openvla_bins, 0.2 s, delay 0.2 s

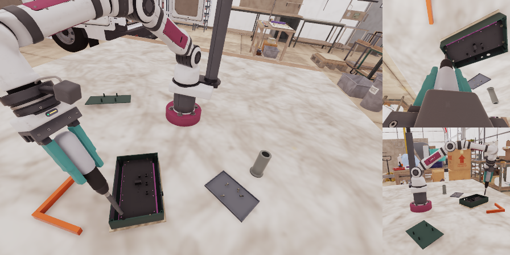R -204 83 350, 28 83 48, 36 -55 75, 34. Camera 1258, 10 -78 -62

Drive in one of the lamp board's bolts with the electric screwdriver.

128 128 128 128 128 128 0
